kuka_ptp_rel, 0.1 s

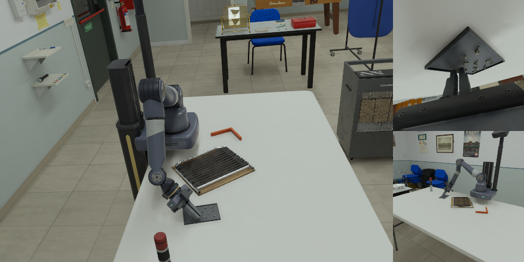R joints 90 68 84 81 42 -139, 209 -514 22, 66 -25 -71, 36 93 0, 6. Torso joints 531. Base. Camera 399 -1564 986, -13 87 -48, 99 9 -10

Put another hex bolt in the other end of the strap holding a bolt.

PTP_REL {A1 0.17, A2 -0.65, A3 0.30, A4 -0.97, A5 0.47, A6 1.98}
GRIP(0.0)
